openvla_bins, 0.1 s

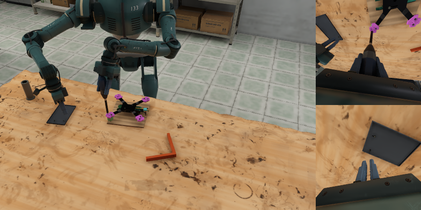R -456 30 1287, 18 84 51, -41 -41 82, 10. L -247 -66 1183, -25 93 28, 83 35 -42, 34. Base. Camera 905, 0 -77 -63

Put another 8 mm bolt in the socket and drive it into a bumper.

126 133 130 137 139 147 23 128 128 128 128 128 128 0 128 128 128
